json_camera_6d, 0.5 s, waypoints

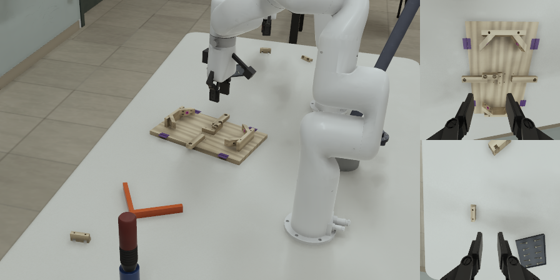R 221 -439 2267, -4 86 51, 3 51 -86, 25. L 29 -146 1714, -5 86 51, -50 42 -76, 52. Camera 896, 4 -86 -51
{"right": {"position": [0.221, -0.439, 2.267], "rotation": [0.999, 0.016, 0.049, 0.034, 0.508, -0.861], "gripper": 0.025}, "left": {"position": [0.029, -0.146, 1.714], "rotation": [0.863, 0.289, -0.413, -0.502, 0.418, -0.757], "gripper": 0.052}}

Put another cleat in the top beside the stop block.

{"right": {"position": [0.231, -0.427, 2.330], "rotation": [0.998, 0.059, -0.008, -0.037, 0.506, -0.862], "gripper": 0.025}, "left": {"position": [0.029, -0.146, 1.714], "rotation": [0.863, 0.288, -0.414, -0.502, 0.418, -0.757], "gripper": 0.052}}
